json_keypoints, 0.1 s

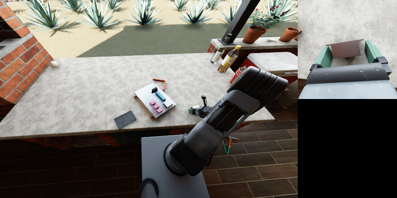R 379 -238 26, 58 9 -81, 16 -99 0, 89. Base. Head -4 54. Camera 13 161 716, 59 -4 -81, -7 -100 0
{"arm": {"points": [309.6, -248.9, 122.7, 370.5, -184.3, 25.5, 388.1, -291.4, 25.9]}, "base": [0.0, 0.0, 0.000], "head": [-0.069, 0.943]}

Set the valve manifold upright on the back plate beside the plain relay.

{"arm": {"points": [309.6, -248.9, 122.7, 373.7, -203.9, 25.5, 384.9, -271.6, 25.7]}, "head": [-0.071, 0.943]}
